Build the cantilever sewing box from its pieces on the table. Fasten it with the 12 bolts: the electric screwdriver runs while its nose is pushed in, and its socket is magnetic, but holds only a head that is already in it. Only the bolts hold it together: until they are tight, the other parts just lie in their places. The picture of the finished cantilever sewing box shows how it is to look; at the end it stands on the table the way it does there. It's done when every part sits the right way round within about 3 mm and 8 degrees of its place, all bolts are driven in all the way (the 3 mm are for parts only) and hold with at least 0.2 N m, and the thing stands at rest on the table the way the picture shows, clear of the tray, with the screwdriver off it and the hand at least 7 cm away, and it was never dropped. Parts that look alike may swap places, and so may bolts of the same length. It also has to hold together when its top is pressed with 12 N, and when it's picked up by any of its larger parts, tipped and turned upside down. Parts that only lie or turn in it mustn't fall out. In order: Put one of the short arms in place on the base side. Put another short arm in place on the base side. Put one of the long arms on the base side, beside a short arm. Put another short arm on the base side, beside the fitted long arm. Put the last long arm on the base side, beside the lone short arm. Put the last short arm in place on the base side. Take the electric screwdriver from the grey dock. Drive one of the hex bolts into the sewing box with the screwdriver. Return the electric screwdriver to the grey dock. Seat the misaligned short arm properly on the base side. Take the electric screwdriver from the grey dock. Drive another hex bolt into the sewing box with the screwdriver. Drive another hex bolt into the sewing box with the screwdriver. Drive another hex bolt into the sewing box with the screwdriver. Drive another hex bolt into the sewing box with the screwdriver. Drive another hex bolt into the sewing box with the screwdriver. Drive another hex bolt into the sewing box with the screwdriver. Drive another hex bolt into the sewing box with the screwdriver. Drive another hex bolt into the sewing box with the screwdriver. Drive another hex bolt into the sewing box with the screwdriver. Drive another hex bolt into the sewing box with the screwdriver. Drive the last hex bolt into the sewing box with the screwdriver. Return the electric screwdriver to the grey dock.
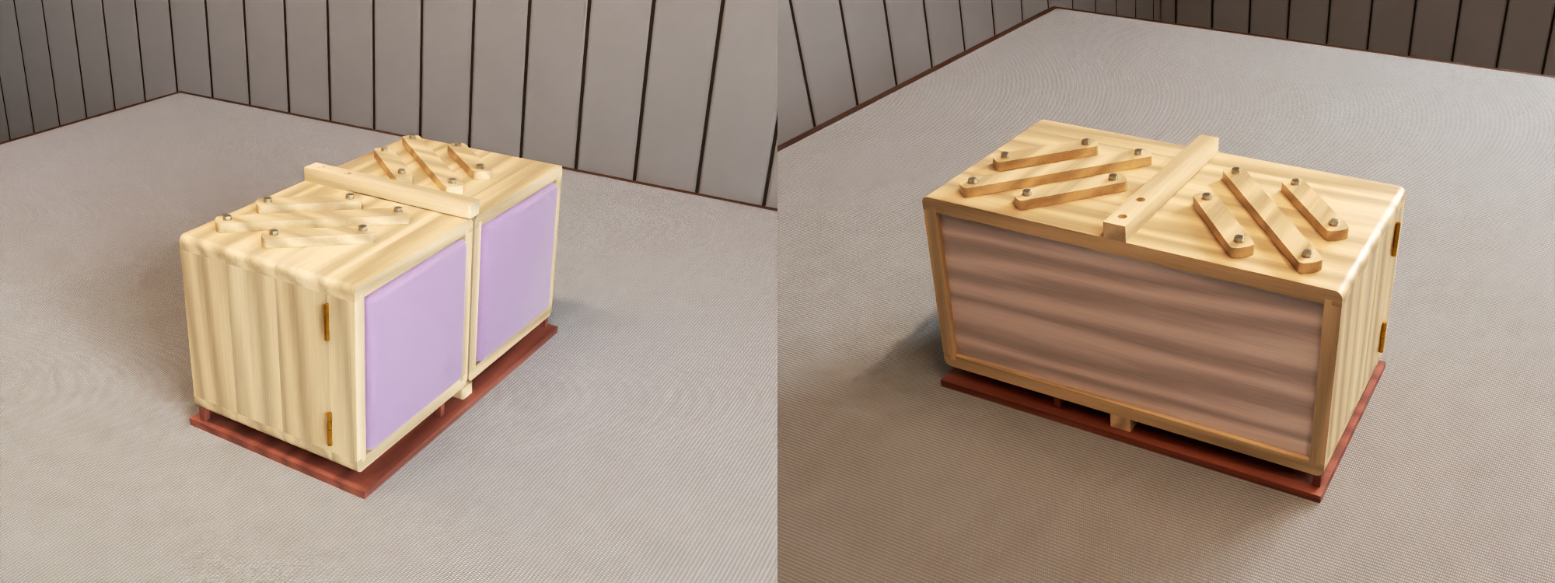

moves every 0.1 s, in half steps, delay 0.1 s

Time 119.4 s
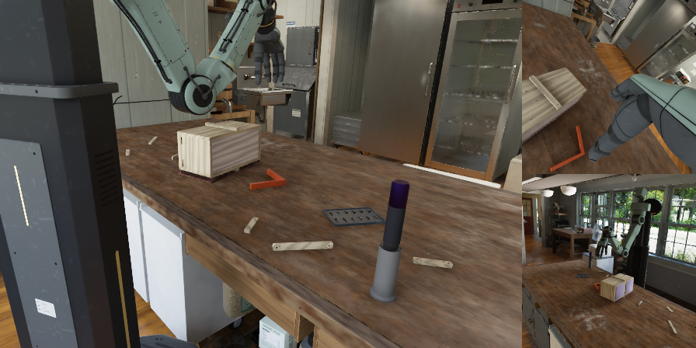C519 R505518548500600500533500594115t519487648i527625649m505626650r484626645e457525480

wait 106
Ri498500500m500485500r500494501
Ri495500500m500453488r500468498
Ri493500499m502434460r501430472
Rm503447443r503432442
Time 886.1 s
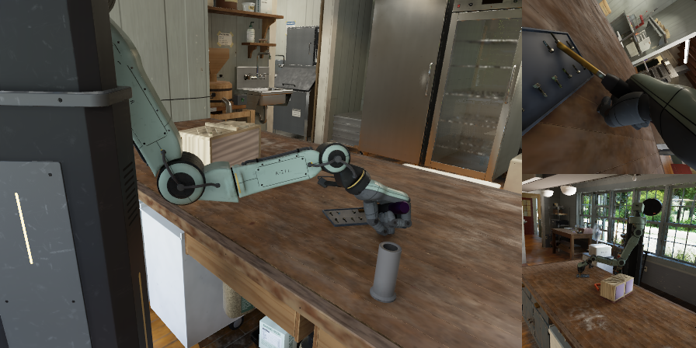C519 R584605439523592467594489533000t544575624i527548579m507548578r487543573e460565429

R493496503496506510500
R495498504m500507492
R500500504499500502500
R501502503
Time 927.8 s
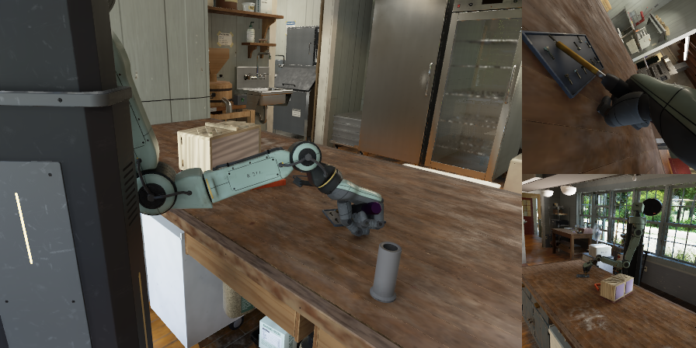C519 R568605437522591466594488531000t544576623i527548579m507548578r487543572e445571427

R498500503
R498496503
R499494502
R500492500
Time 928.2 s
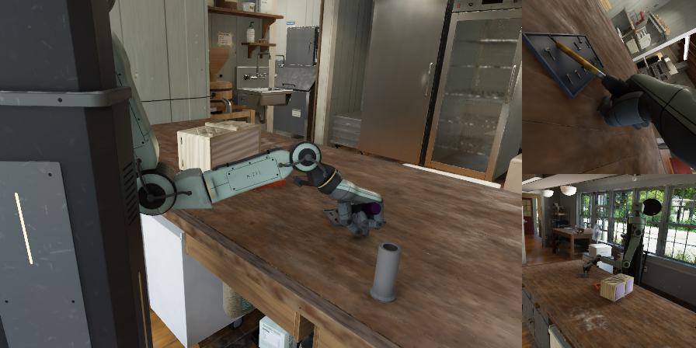C519 R567605437522592466594488531000t544576623i527548579m507548578r487543572e445571427

R500490496
R501490494
R501490491
R502490489
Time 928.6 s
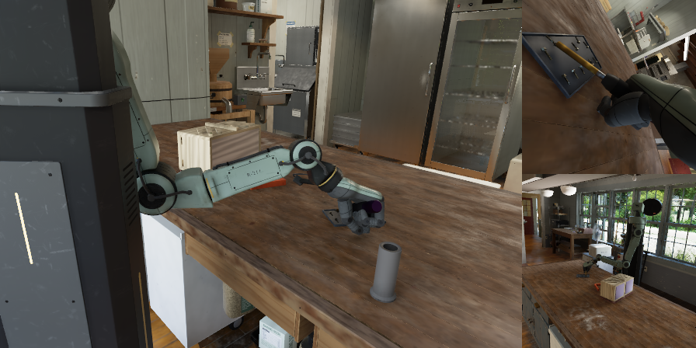C519 R568604436522591466594488531000t544576623i527548579m507548579r487543572e445570427

R501490491
R500490493
hold
hold
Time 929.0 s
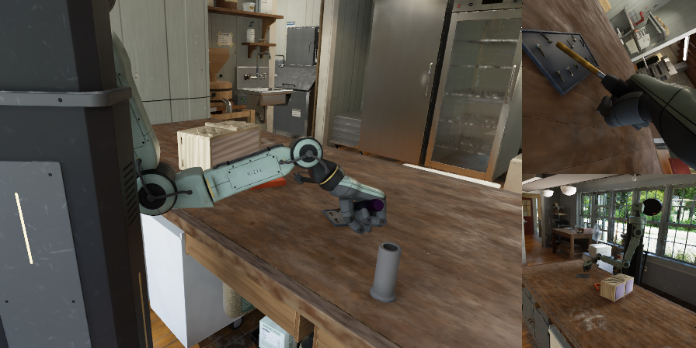C519 R568602434522591466594488531000t544576623i527548579m507548579r487543572e445570427

hold
Ri500508491
Rm499507492
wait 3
Rt499502499i501507490m500507491
hold
Ri502507490
hold
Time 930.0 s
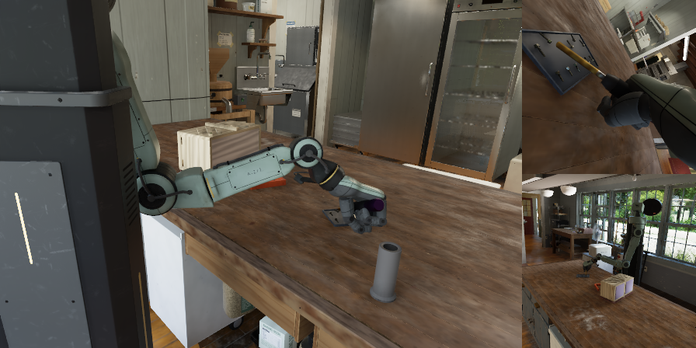C519 R568602434522591466594488531000t544575623i527548579m507548579r487544572e445570427

hold
Rm501507491
hold
hold
hold
hold
Rm500507491
Ri501508491
hold
hold
Rr499508493
hold
hold
hold
hold
hold
hold
hold
hold
hold
Rr499509494
Rm499507491
hold
hold
Rm500507491
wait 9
Rm501507491
hold
hold
hold
R501496498
R515486495499504509500m500507491
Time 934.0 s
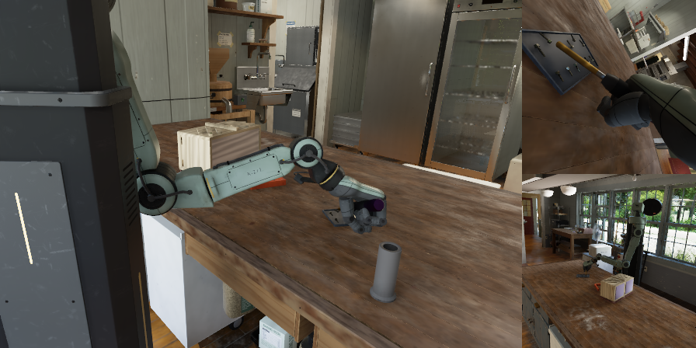C519 R568602434522591466594488531000t544575623i527548579m507548579r487544572e445570427

R530474490498510518500
R539488491496514521500
R537512490495514523500i500508491
R522514495498510515500r500509494
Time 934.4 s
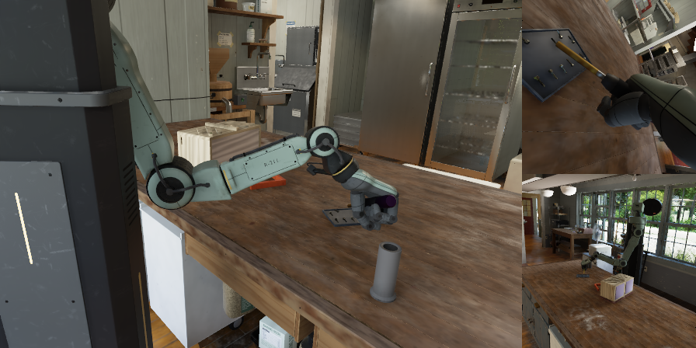C519 R573600432510592463597499525000t544575623i527548579m507548579r487544572e457566428

hold
R497496501500500500500
hold
Ri501507490r499508493
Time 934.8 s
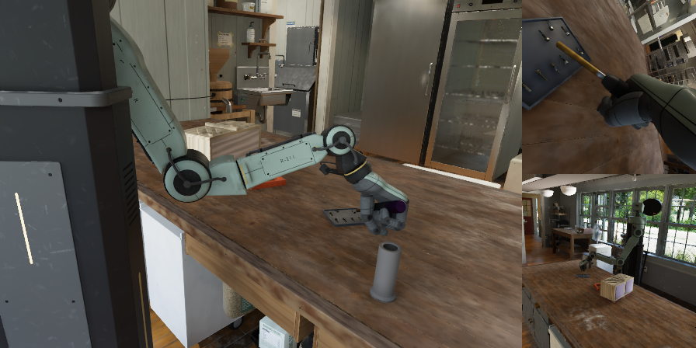C519 R575602431502592461598506520000t544576623i526549579m507548579r487544573e463563430

hold
R500498500
hold
Ri501508490
